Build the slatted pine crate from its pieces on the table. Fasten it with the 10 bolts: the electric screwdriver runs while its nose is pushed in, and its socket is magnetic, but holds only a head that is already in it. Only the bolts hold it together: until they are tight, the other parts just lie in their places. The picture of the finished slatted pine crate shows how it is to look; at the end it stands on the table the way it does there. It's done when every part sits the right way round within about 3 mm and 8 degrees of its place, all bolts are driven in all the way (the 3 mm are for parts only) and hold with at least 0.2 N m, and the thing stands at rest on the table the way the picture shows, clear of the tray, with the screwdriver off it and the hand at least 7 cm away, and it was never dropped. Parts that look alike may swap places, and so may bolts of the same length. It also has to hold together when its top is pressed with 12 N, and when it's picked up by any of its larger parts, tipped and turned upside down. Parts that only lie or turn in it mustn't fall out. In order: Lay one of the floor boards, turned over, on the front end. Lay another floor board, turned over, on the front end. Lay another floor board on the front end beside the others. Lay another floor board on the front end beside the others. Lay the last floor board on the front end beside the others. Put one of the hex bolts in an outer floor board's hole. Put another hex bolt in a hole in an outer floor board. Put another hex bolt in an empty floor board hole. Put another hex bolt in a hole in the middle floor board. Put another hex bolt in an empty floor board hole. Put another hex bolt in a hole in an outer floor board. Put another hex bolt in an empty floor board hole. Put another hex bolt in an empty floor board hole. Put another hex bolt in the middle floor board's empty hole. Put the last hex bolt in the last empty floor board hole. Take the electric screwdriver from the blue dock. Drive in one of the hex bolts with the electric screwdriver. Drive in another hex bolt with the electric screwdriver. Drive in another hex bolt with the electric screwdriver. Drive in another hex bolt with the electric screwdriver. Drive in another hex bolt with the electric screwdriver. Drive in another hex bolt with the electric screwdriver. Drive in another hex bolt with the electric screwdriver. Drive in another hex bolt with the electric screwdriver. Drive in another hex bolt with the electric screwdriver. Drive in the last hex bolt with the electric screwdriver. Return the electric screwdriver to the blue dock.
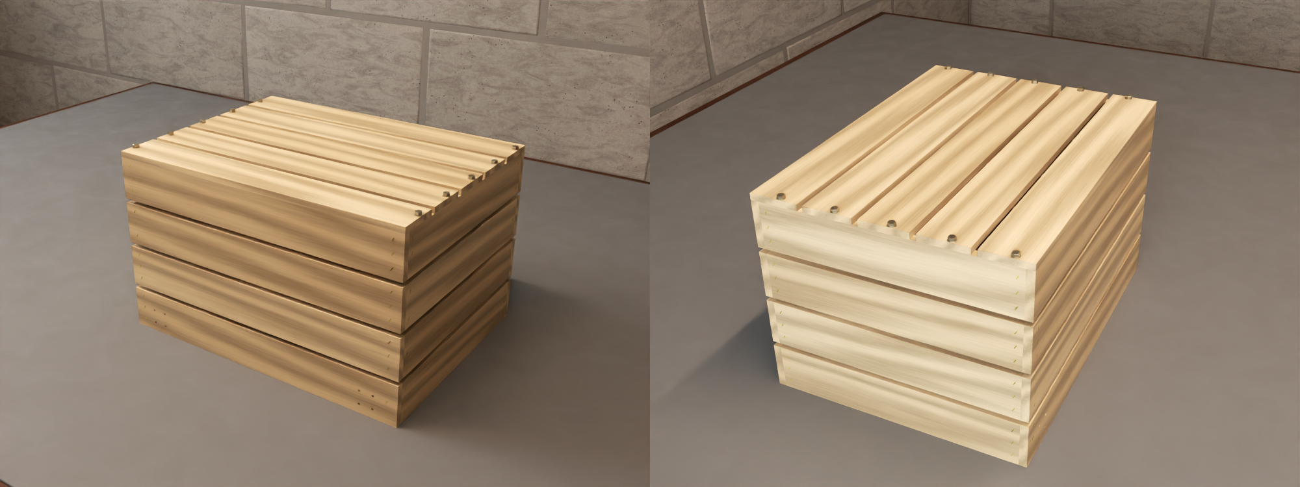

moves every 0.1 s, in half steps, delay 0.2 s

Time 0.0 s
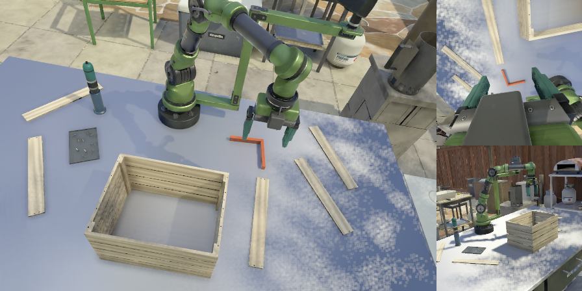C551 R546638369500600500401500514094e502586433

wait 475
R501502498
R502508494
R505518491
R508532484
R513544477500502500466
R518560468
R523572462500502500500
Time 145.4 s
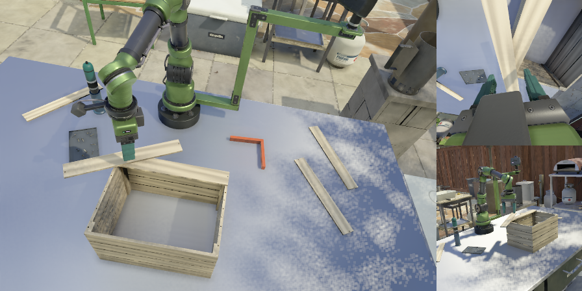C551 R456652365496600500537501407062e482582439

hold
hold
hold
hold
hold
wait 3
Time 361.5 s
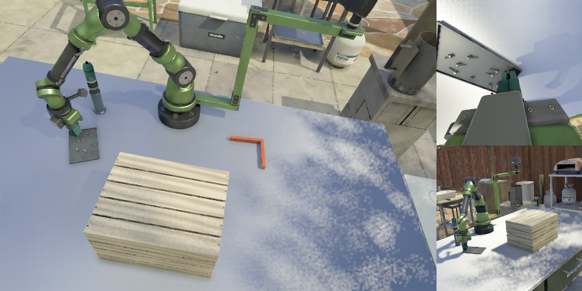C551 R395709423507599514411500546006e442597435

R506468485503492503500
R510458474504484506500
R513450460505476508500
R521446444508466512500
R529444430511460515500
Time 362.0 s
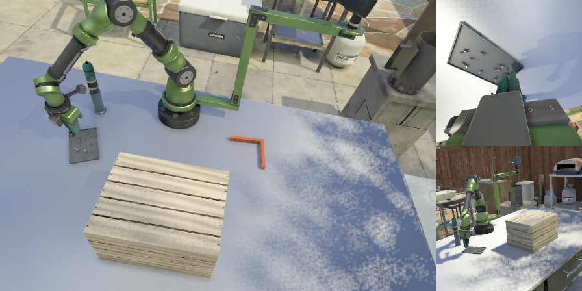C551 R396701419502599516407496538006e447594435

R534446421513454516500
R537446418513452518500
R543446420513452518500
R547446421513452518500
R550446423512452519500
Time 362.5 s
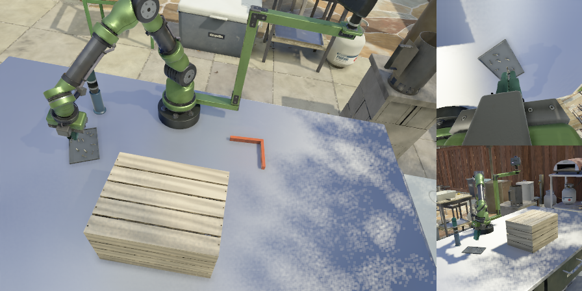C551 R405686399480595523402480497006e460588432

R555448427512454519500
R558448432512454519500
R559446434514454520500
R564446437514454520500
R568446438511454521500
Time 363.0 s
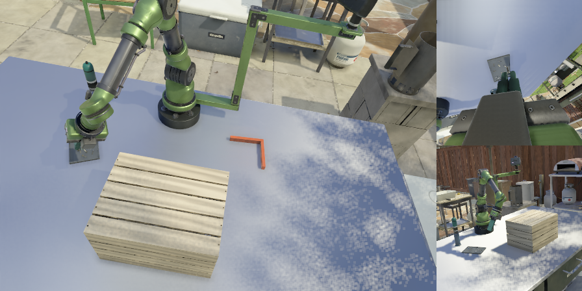C551 R419672380453586519418466453006e472585431

R570448443511454521500
R572448446513456522500
R575450449512458524500
R578450452510458525500
R581452455510458525500
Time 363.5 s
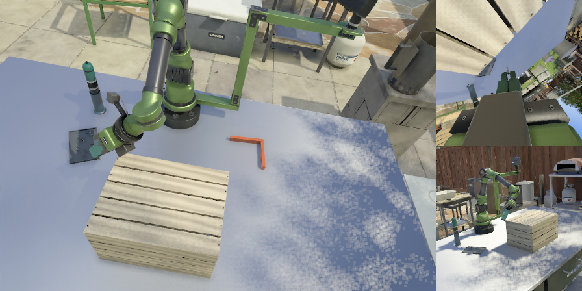C551 R438657364432573504453460421006e481584433

R584456459512458526500
R587466462509460527500
R589476467509460527500
R594486471509460527500
R599494475507462528500
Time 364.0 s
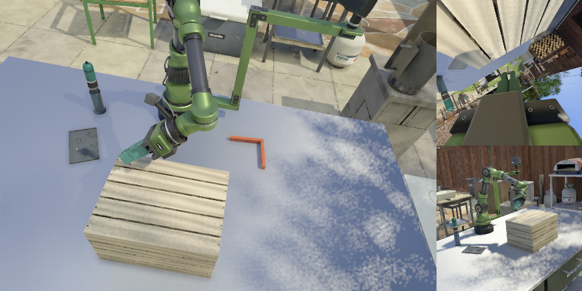C551 R461646352419555481496462407006e488584433

R602500478506464530500
R603504483506464530500
R602506489504464529500
R602504495503466531500
R604504501501468530500
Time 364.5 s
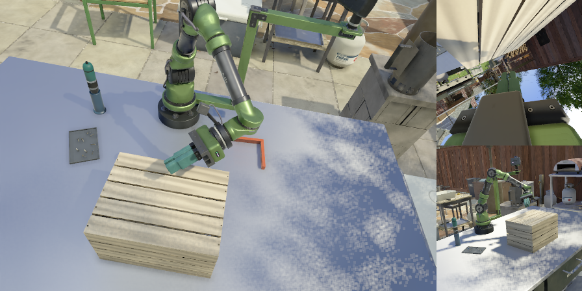C551 R488645347418535455538473411006e496586429

R605506505500468530500e544518486
R602506508500468530500
R598506511500470530500
R587512513497476526500
R570520511496480522500
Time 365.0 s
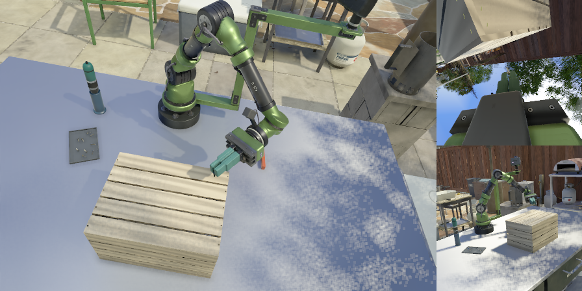C551 R516646348428513431568489427006e508590426

R552526511498486516500
R533526508498490510500
R518522503
R506516500499498502500
R500508500
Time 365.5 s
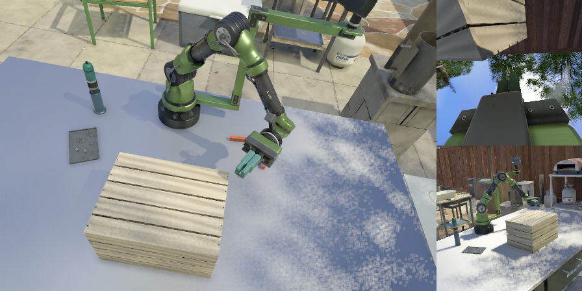C551 R531652351438500421579499438006e519596425

hold
hold
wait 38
R500502500
R494504504
R485506511
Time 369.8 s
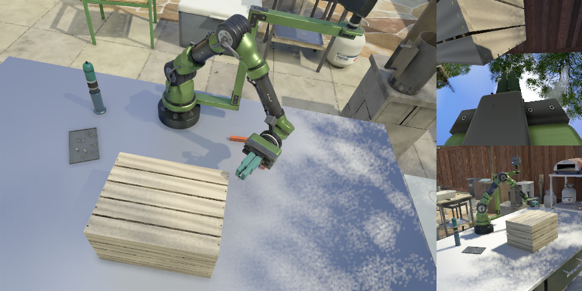C551 R531653351438500421579499438006e521597425

R476508519
R470510523
R477512517
R486512510
R494510504
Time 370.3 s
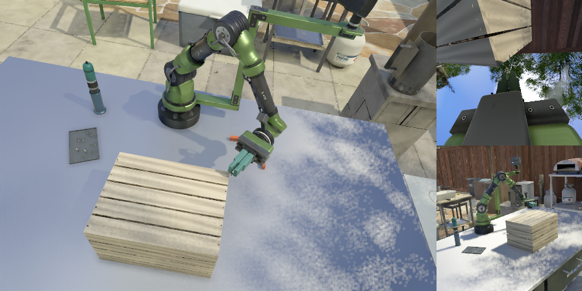C551 R526655355439500421579500439006e519596426

R499508502
R500506500
R500504500
hold
R497502501
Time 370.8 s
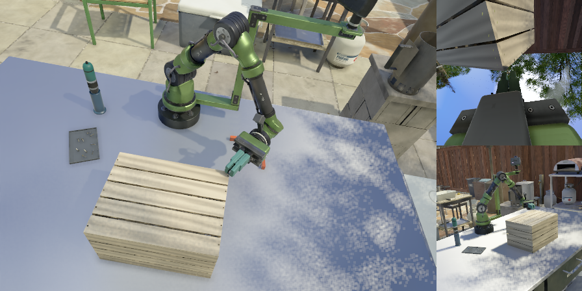C551 R525658355438500421579499438006e519596425

R498504499
R501502496
R503502497
R504500500
R502500501e495500496
R497498501
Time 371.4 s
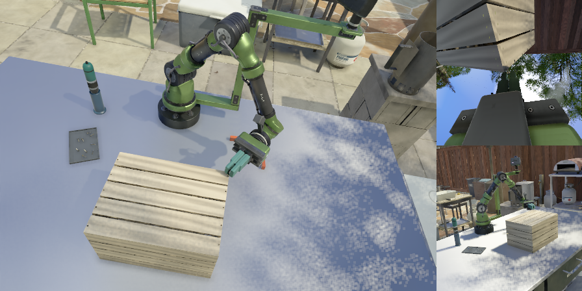C551 R525658355438500422578500438006e520596425

R496498499
R500500496
R503500497
R504500500
R502502501
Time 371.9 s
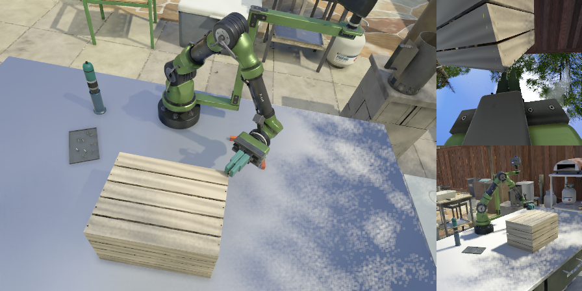C551 R525658355438500421579500438006e519596424

R500502500
hold
R500502500
hold
hold
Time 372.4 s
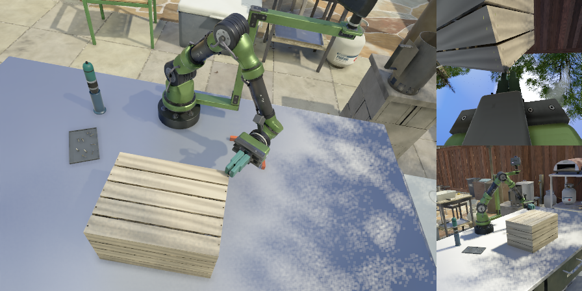C551 R525658355438500421579500438006e519597424

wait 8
R500500500500500500514
R500500500500500500505
hold
hold
hold
hold
hold
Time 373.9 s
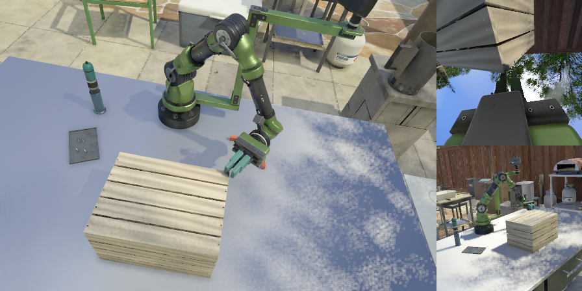C551 R525659355438500421579500438011e519597424

hold
hold
hold
hold
hold
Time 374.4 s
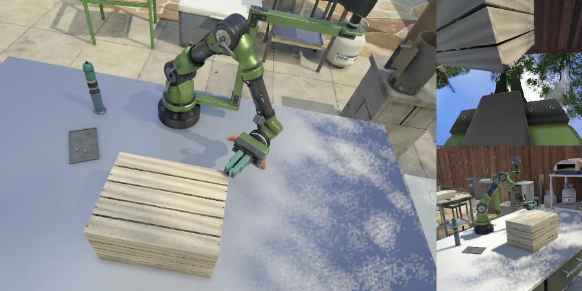C551 R525659355438500421579500438011e519597424

hold
hold
hold
hold
hold
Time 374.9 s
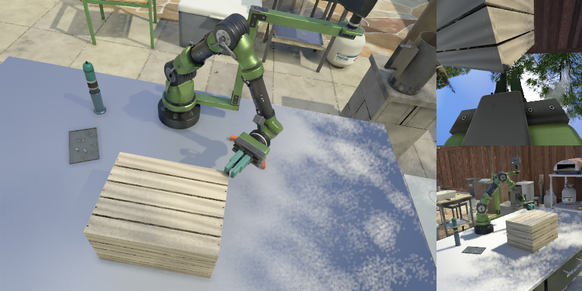C551 R525659355438500421579500438011e519597424

hold
hold
hold
hold
hold
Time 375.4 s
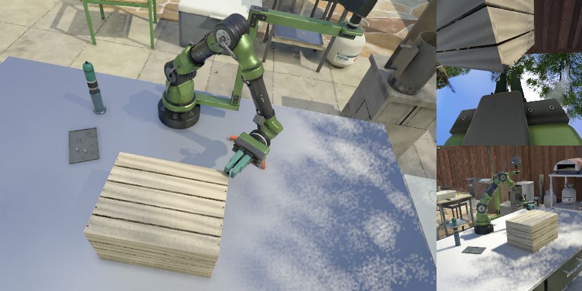C551 R525659356438500421579500438011e519597424

hold
hold
hold
hold
hold
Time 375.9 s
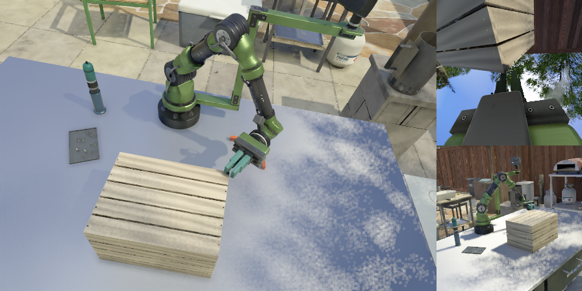C551 R525659356438500421579500438011e519597424

hold
hold
hold
hold
hold
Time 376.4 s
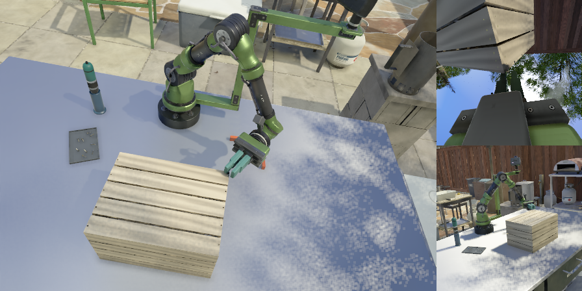C551 R525659356438500421579500438011e519597424

hold
hold
hold
hold
hold
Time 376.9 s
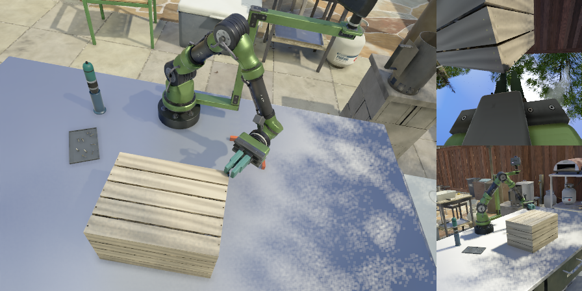C551 R525659356438500421579500438011e519597424

hold
hold
hold
hold
hold
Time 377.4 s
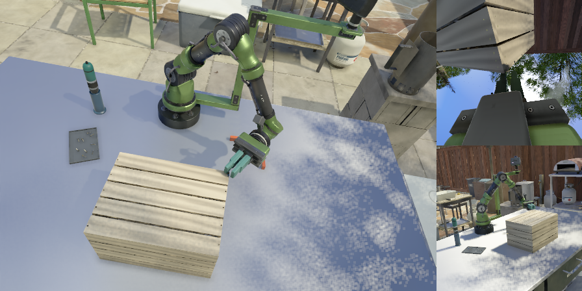C551 R525659356438500421579500438011e519597424

hold
hold
hold
hold
hold
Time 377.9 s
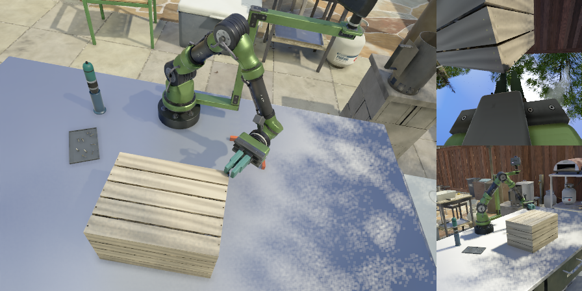C551 R525659356438500421579500438011e519597424

hold
hold
hold
hold
hold
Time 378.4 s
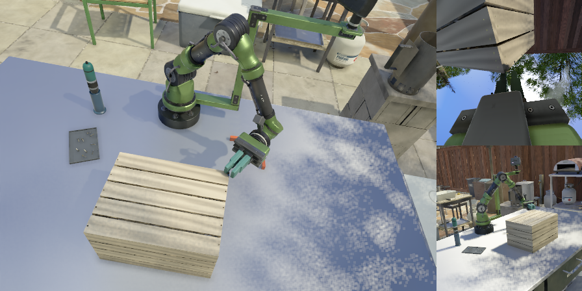C551 R525659356438500421579500438011e519597424

hold
hold
hold
hold
hold
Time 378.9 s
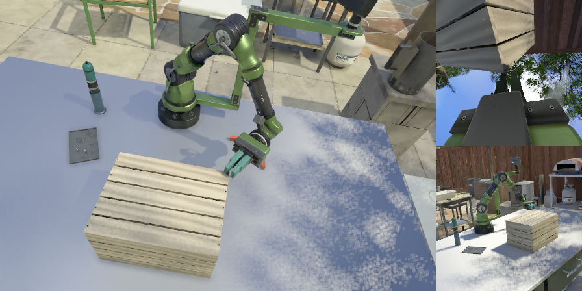C551 R525659356438500421579500438011e519597424

hold
hold
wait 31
R498498499
R498492499
R496488499
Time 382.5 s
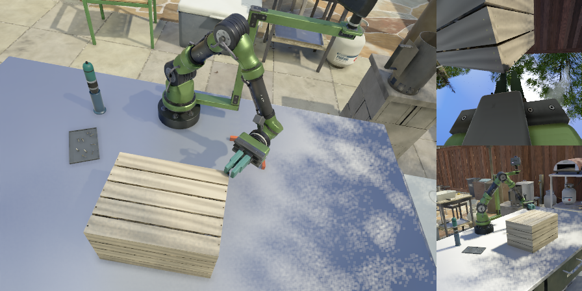C551 R525659355438500421579500438011e519597424

R488482498501504496500
R474478497504508491500
R455476494504512482500
R437476491505518474500
R418480491506524468500
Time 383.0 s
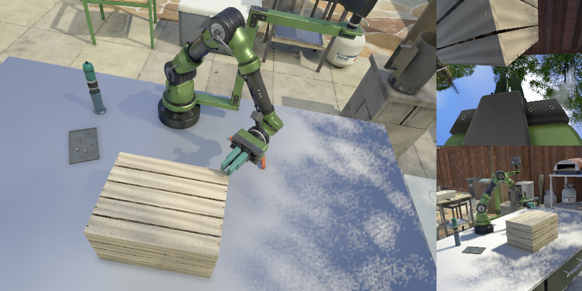C551 R521654355435504424576497435011e516594426

R405486492507528464500
R397488496506532462500
R397488500505534459500
R397488506503536458500
R395488512500538460500
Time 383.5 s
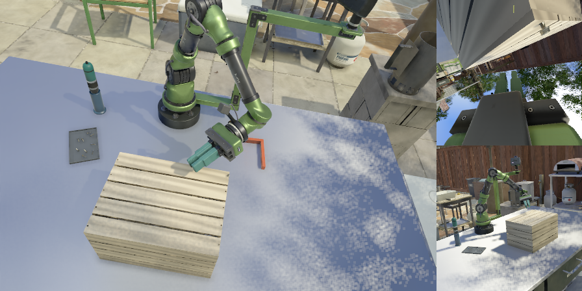C551 R497650353424531443554479418011e500586431

R396488516500538461500
R398486522498540461500
R400486529497542463500
R401490536497542463500
R406498540497544463500
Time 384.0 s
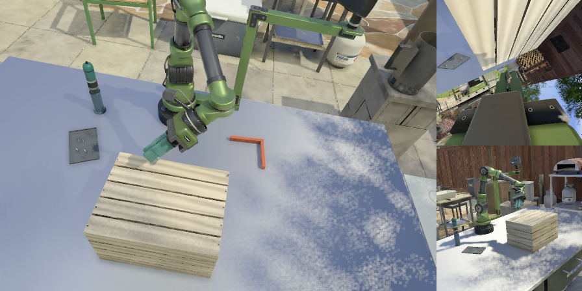C551 R469646357425559470511466407011e489581441

R411508544494546464500
R417524544494546466500
R422540543494546466500
R430556544494548466500
R436566546494550466500
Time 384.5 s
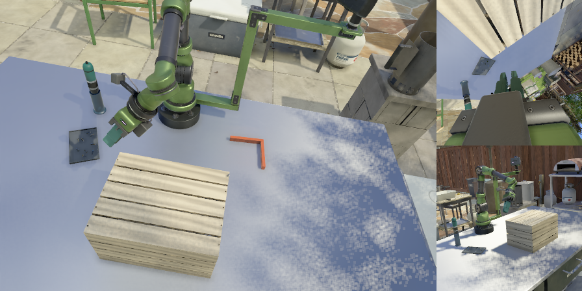C551 R445649368443582494461467414011e484580446

R441572550493550467500
R442574551493550467500
R446574552493550467500
R447574555492550469500
R449574556492552469500
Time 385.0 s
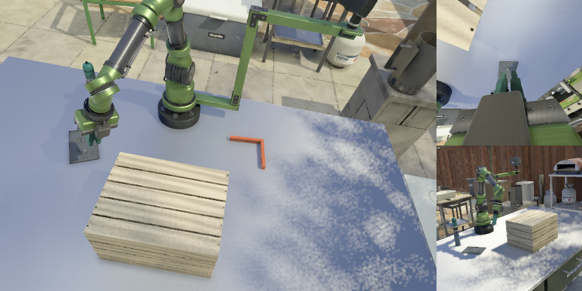C551 R428668381472596509419481445011e478582440

R454572555492550469500
R460572551493544474500
R469570544495536479500
R478560535497526484500
R485548524498518489500
